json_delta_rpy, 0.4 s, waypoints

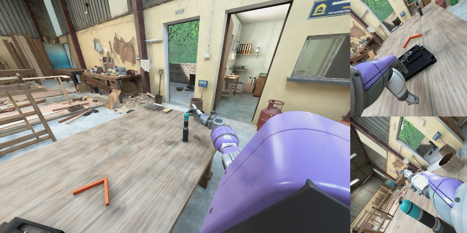R 511 -696 208, 91 42 -1, 42 -91 0, 0, tips 64 96 80, 23 81 105, 5 84 111, -13 78 106. L 551 275 91, 3 -2 -100, -42 91 -3, 51, tips 15 -2 125, 15 -91 125, 7 -44 75, -10 -40 66. Base. Head -54 26. Camera 154 -74 538, 52 -73 -44, -81 -58 0

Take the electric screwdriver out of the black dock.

{"right": {"position": {"x": 3.8, "y": 9.8, "z": 0.3}, "thumb": {"thumb_x": 0.0, "thumb_y": 0.0, "thumb_z": -0.1}, "index": {"index_x": -0.8, "index_y": -0.3, "index_z": 0.3}, "middle": {"middle_x": 0.1, "middle_y": -0.6, "middle_z": -0.1}, "ring": {"ring_x": -0.3, "ring_y": 0.1, "ring_z": -0.1}}, "left": {"thumb": {"thumb_x": 0.1, "thumb_y": -0.1, "thumb_z": -0.1}, "index": {"index_x": 0.1, "index_y": 0.4, "index_z": 0.0}, "middle": {"middle_x": 0.0, "middle_y": 0.0, "middle_z": 0.1}, "ring": {"ring_x": 0.0, "ring_y": 0.2, "ring_z": 0.1}}, "base": {"forward": -0.1, "left": -0.2, "turn_left": 0.0}, "head": {"pan": 0.1, "tilt": 0.0}}
